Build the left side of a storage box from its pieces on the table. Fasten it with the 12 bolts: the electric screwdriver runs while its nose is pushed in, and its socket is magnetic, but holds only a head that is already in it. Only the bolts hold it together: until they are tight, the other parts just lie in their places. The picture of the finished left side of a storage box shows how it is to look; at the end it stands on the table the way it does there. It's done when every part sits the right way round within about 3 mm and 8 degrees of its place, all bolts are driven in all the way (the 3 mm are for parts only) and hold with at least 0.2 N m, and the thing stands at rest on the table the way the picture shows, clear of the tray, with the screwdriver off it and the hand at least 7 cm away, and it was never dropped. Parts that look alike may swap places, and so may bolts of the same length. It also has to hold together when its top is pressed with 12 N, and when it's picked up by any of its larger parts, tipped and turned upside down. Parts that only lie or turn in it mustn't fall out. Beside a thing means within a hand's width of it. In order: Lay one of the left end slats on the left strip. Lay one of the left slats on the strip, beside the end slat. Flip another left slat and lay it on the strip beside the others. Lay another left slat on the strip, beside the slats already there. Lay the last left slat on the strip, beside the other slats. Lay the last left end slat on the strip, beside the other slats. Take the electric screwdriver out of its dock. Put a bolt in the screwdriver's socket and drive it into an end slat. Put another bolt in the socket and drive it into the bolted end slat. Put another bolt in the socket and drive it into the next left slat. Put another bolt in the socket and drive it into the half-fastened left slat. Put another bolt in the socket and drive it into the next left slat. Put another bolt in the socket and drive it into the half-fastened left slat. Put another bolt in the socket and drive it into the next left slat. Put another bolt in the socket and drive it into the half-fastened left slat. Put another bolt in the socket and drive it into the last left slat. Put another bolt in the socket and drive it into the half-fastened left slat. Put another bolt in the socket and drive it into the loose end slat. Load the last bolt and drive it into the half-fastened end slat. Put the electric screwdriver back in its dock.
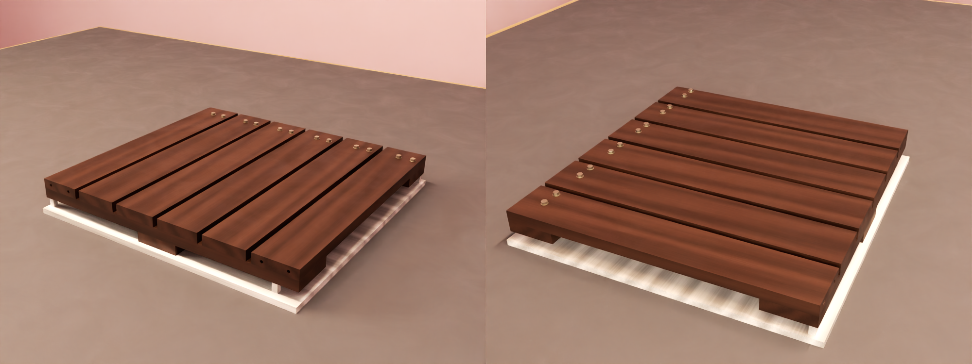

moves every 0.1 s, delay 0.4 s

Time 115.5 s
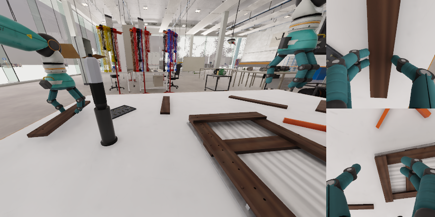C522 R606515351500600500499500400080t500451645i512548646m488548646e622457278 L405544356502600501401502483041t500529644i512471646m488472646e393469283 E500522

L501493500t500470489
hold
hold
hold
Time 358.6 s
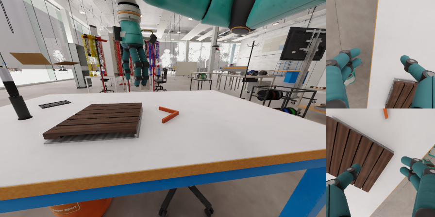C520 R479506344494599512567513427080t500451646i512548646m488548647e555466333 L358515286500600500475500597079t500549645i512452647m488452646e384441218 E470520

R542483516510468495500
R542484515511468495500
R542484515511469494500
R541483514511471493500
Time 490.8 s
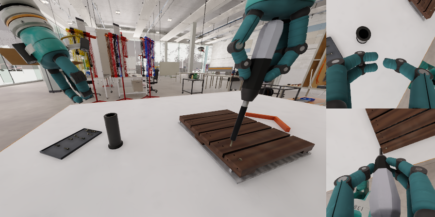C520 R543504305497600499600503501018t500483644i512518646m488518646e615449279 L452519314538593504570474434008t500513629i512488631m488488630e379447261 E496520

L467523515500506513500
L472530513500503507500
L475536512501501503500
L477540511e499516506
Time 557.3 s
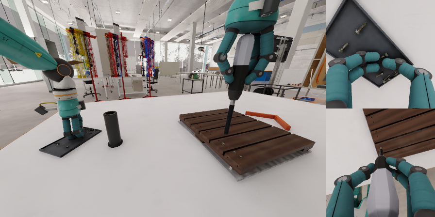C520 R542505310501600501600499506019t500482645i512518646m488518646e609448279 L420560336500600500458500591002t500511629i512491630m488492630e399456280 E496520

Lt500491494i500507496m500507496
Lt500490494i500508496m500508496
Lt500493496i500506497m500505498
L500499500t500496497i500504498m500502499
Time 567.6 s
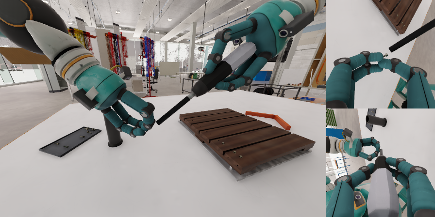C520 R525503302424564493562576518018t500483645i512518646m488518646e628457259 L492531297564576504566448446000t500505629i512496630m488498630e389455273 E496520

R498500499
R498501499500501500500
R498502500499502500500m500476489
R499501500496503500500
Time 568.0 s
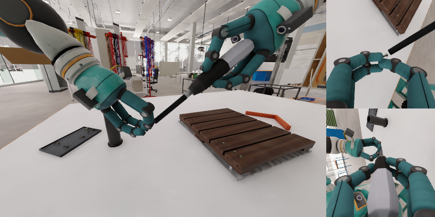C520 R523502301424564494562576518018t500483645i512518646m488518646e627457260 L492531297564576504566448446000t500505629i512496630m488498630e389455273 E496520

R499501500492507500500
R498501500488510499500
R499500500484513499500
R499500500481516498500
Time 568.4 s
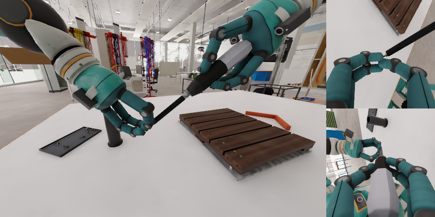C520 R522503301424564494563576516018t500483645i512518646m488518646e627457260 L492531297564576504566448446000t500504629i512496630m488498630e389455273 E496520

R500501500480517498500
R500500500480517499500t500528486
R500501499480517499500
R499501499480517498500
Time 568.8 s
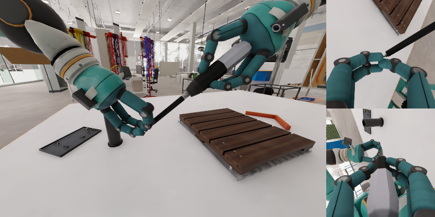C520 R522503301423564494564576490018t500483645i512518646m488518646e627456261 L492531297564576504566448446000t500504629i512496630m488498630e389455273 E496520

R499500499480517498500
R499500500481517498500e498493500
R499500500483515499500
R500500500486512499500
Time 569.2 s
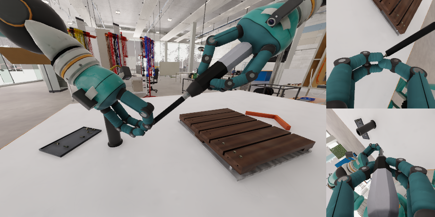C520 R522503301423564495558566452018t500483645i512518646m488518646e627455260 L492531297564576504566448446000t500504629i512496630m488498630e389455273 E496520

R500505499490508499500 Lm500504498
R499500500495505500500
R499500499497502500500
hold
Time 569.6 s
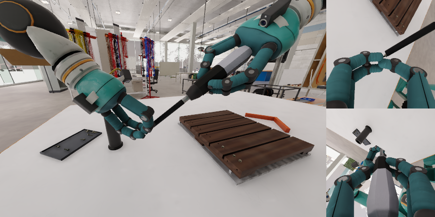C520 R522507305424564494546548425018t500482645i512518646m488518646e626456266 L491534301564576505566448446000t500504629i512496630m488498630e389457275 E496520

hold
hold
hold
hold
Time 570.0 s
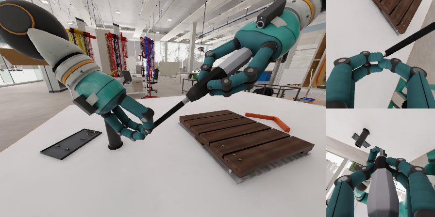C520 R522507305424564494541541419018t500482645i512518646m488518646e626456266 L491534301564576505566448447000t500504629i512496630m488498630e389457275 E496520

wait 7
R500500500
R501499500
R502498500
R503497500502498500500
R504497500507495500500
R504498499513490501500
R503499499520483502500
R503500499527477502500
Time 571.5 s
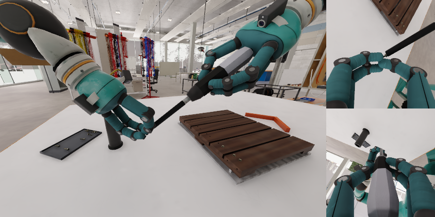C520 R522507305424564494542542419018t500482645i512518646m488518646e627456266 L491534301565576505566447446000t500504629i512496630m488498630e389457275 E496520

R503501500533472502500
R502501499535471502500 L500501500
R502501499532473502500
R502501499527478502500
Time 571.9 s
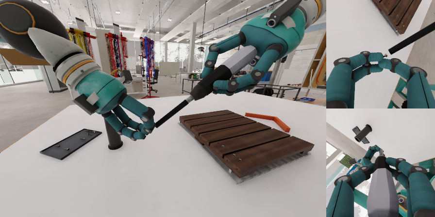C520 R524506305424564494554559441018t500482645i512518646m488518646e627457264 L491534301564576505566448446000t500504629i512496630m488498630e390457275 E496520

R501500500519485502500
R500500500511490501500
R500500500505495500500
hold
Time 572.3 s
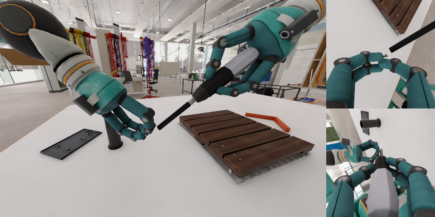C520 R525507305424565494565576500018t500482645i512518646m488518646e628459263 L491534301564576505566448447000t500504629i512496630m488498630e390457276 E496520

hold
R500499500
hold
hold
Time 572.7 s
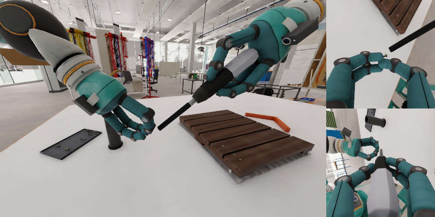C520 R525507305424565494563576519018t500482645i512518646m488518646e629461263 L491534301564576505566447447000t500504629i512496630m488498630e390458276 E496520

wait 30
R500499500
R499498500
R497497500
R496496499
R496497499e498496502
R496497499
R496498499
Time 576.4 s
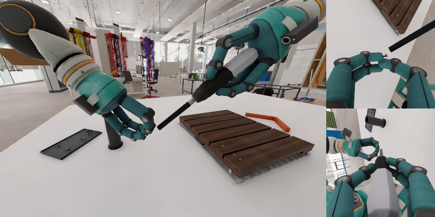C520 R525507305424565494563576519018t500482645i512518646m488518646e629461263 L491534301564576505566448447000t500504629i512496630m488498630e390457276 E496520

R497500499 L499501499
R498499500
R498500500
R498501500499501500500
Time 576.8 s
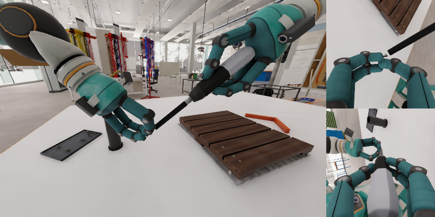C520 R523507305424565495563576519018t500482645i512518646m488518646e628460264 L491535301564576505566448446000t500504629i512496630m488498630e390458275 E496520

R498501500498502500500
R499501500494505500500
R499501499490509499500
R499501500486512499500
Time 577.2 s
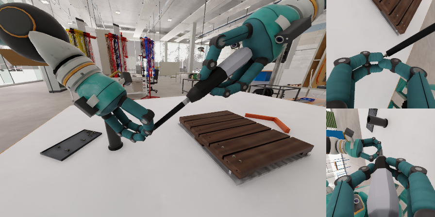C520 R522507305424565494563576518018t500482645i512518646m488518646e627461265 L491535300564576505566448447000t500504629i512496630m488498630e390458275 E496520

R499500500483515499500
R499500500481516499500
R499500500480517499500
R500501500480517499500
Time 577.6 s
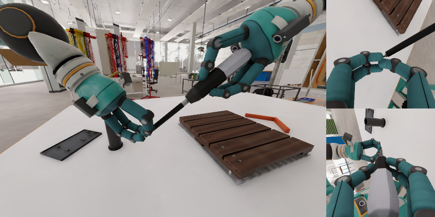C520 R521507304424565495565576504018t500482645i512518646m488518646e627461265 L491535300564576505566448447000t500504629i512496630m488498630e390458275 E496520

R500500500480517498500
R500500500480517498500
R500500500480517499500
R500501500482516499500
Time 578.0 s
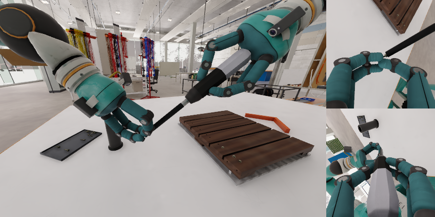C520 R521507305424564495562571467018t500483645i512518646m488518646e627460266 L491535300564576505566448447000t500504629i512496630m488498630e390458275 E496520

R500501500484514499500
R500500500488510499500
R500500501492507500500
R499500500496504500500
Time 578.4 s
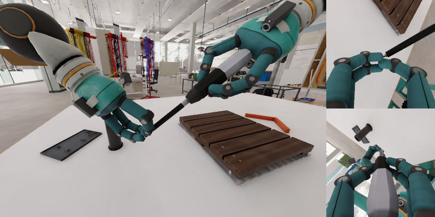C520 R522508305424565495551555434018t500482645i512518646m488518646e627458266 L491535300564576505566447447000t500504629i512496630m488498630e390458275 E496520

hold
R500499500
R500499500500500500500
hold
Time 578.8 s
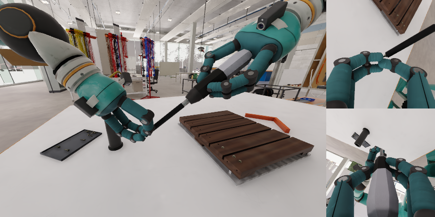C520 R522508305424565495541542419018t500482645i512518646m488518646e627457266 L491535301565576505566447447000t500504629i512496630m488498630e390458275 E496520

R500500500
hold
hold
hold
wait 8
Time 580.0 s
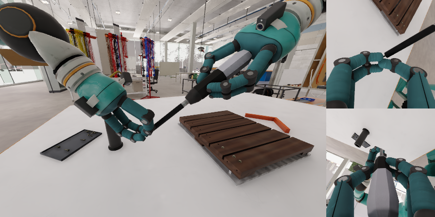C520 R522508305424565495541542419018t500482645i512518646m488518646e626457266 L491535300564576505566447447000t500504629i512496630m488498630e390458275 E496520

hold
L501501500m500503498
Lt500498498i500502498m500500499
Lt500503500i500497500m500495501
Lt500506501i500494501m500493501
R500499500 Lt500506501i500494501
hold
Li500499500
hold
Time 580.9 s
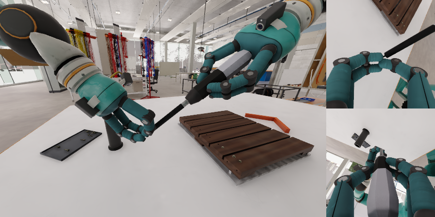C520 R522508305424565495541542419018t500482645i512518646m488518646e626457266 L491535301564576505566447447000t500506629i512495630m488495630e390458275 E496520

Lt500502500i500498500m500498500
hold
Lm500498500
hold
Lt500501500i500499500m500498500
L499500500m500499500
R502498500 L498499500
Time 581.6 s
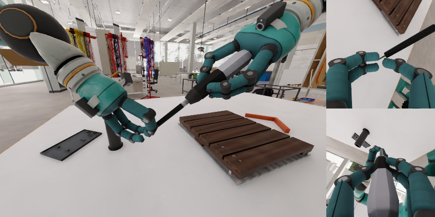C520 R522508305424565495541542419018t500482645i512518646m488518646e626457266 L491535301564576505566448447007t500512629i512489631m488489631e390458275 E496520

R505495501501499499500 L497496499
R509493502503498497500 L494493500
R512492504506494493500 L488489503
R514491507511489488500 L482485506
R514492510516483482500e490488511 L474481509
R514495511518478478500 L468479513500500501500
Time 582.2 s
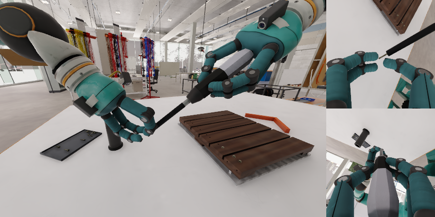C520 R523507305424565495542542420018t500482645i512518646m488518646e627457265 L490535300564576505566448447008t500513629i512488631m488488631e389458275 E496520

R514496513517475475500 L463479517501502504500
R514498514516472474500 L460484519502504508500
R514497514514470474500 L460487520503507514500
R513498513511472475500e473489525 L461493520504510519500i500501500m500501500
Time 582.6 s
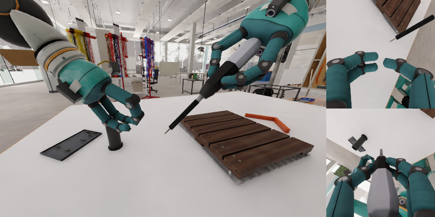C520 R529504308438578495561545435018t500482645i512518646m488518646e625453266 L483528303564576505566448447008t500513629i512488631m488488631e383456268 E496520

R510502511507476478500 L460497522504512523500e510487509
R508507508504481482500 L459500522504513526500t500499500
R505507506503487489500 L461497523504514526500
R503513502501493494500 L463506520501513525500
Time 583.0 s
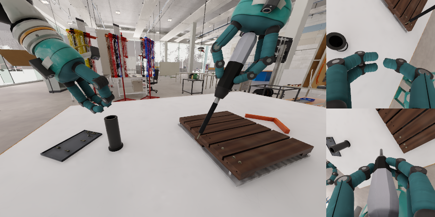C520 R537502311472596498593526476018t500482645i512518646m488518646e617448274 L467519309555583504569457441008t500513629i512488631m488488631e379451260 E496520

R501510501 L466512520500511520500
R500506500 L468521518500508515500
L471531515501504509500
L475538512501502504500e501514506
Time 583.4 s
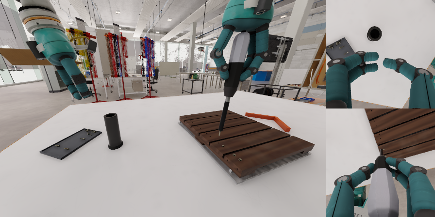C520 R540505318498600501600502506018t500482645i512518646m488518646e608447284 L447520320523597501566485426007t500513629i512489631m488489631e383447266 E496520

L477540511
L479538511
L481534510
L484531507
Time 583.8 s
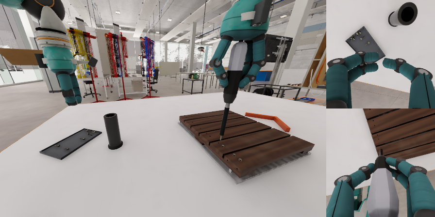C520 R540508318500600501600500508018t500482645i512518646m488518646e607448285 L433528327501600500558499419007t500512629i512489631m488489631e387450271 E496520

L489522504
L494513503
L497506501
L499502500
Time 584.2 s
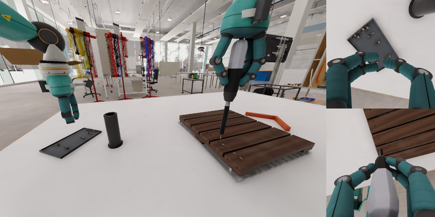C520 R541506313500600501600500507018t500482645i512518646m488518646e608446279 L424543329500600500557499418007t500512629i512489631m488489631e387455271 E496520

hold
hold
hold
hold
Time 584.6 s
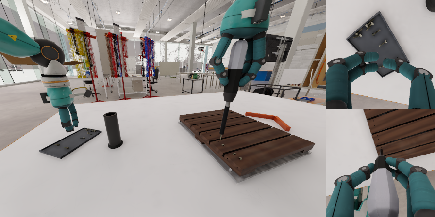C520 R541506313500600501600500507018t500482645i512518646m488518646e608446279 L421550330500600500557500418007t500512629i512489631m488489631e387459271 E496520

hold
hold
hold
hold
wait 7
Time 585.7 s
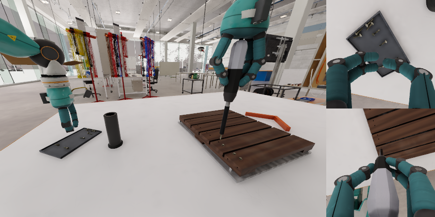C520 R541506313500600501600500507018t500482645i512518646m488518646e608446279 L421550330500600500557500418007t500512629i512489631m488489631e387459271 E496520

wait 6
R499500502
R499501503
R500503503
R500503502
R499503502
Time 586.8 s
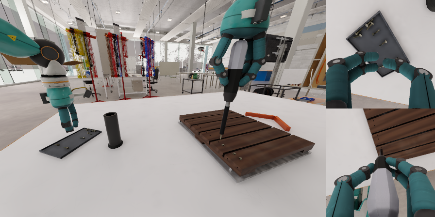C520 R541506313500600501600500507018t500482645i512518646m488518646e608446279 L421550330500600500557500418007t500512629i512489631m488489631e387459271 E496520

R499504501
R500504500
R500503499
R500502499
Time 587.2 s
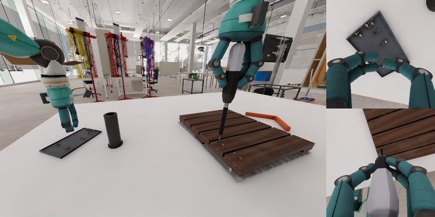C520 R541507314500600501600500507018t500482645i512518646m488518646e607447280 L421550330500600500557500418007t500512629i512489631m488489631e387459271 E496520

R500502499
hold
R501502499
hold
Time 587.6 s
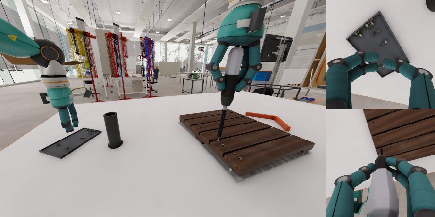C520 R541509315500600501600500507018t500482645i512518646m488518646e607448280 L421550330500600500557500418007t500512629i512489631m488489631e387459271 E496520

hold
R500501500
hold
hold
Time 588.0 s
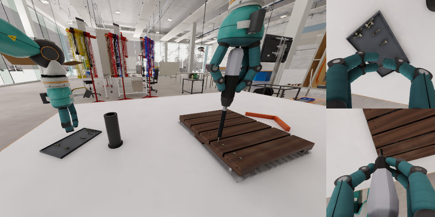C520 R541510314500600501600500507018t500482645i512518646m488518646e607448280 L421550330500600500557500418007t500512629i512489631m488489631e387459271 E496520

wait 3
R500500500
R500498500
R500497500
R500496501
R500496501
hold
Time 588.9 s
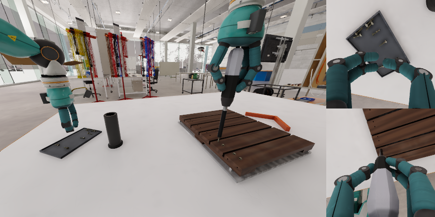C520 R541510314500600501600500507018t500482645i512518646m488518646e608448280 L421550330500600500557500418007t500512629i512489631m488489631e387459271 E496520

hold
R500501500
R500502499
R500502499
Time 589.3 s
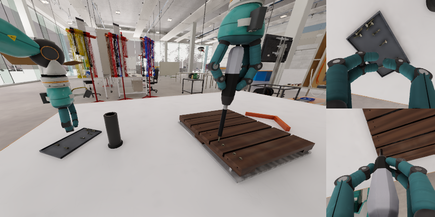C520 R541509315500600501600500507018t500482645i512518646m488518646e607448280 L421550330500600500557500418007t500512629i512489631m488489631e387459271 E496520

R500502499
hold
hold
R500500500
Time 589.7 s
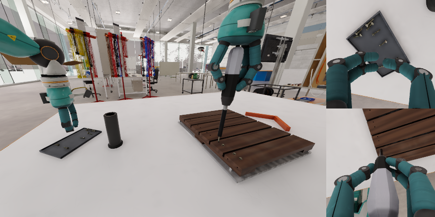C520 R541509315500600501600500507018t500482645i512518646m488518646e607448280 L421550330500600500557500418007t500512629i512489631m488489631e387459271 E496520

hold
hold
hold
hold
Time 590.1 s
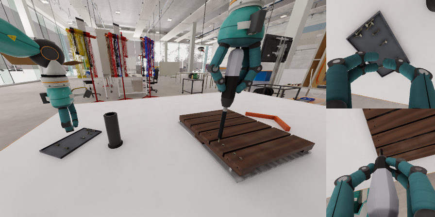C520 R541510314500600501600500507018t500482645i512518646m488518646e608448280 L421550330500600500557500418007t500512629i512489631m488489631e387459271 E496520

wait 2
Rt500527486m500477490
R499500500t500525488i500479491m500479491
R499501500t500523490i500480492m500480492
R500503500t500522490i500481492m500481492
R500505500t500520492i500483493m500483494
R500505500t500509497i500492498m500492498e499499500
R500504500t500500499i500501500m500501500
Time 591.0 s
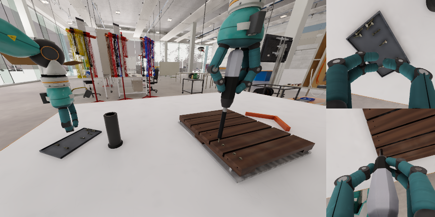C520 R541511314500600501600500507018t500482645i512518646m488518646e607449280 L421550330500600500557500418007t500512629i512489631m488489631e387459271 E496520

Rt500499500i500502500m500502500
R500503500t500499500i500502500m500502500
Ri500499500m500500501
Rt500512496i500491497m500491497
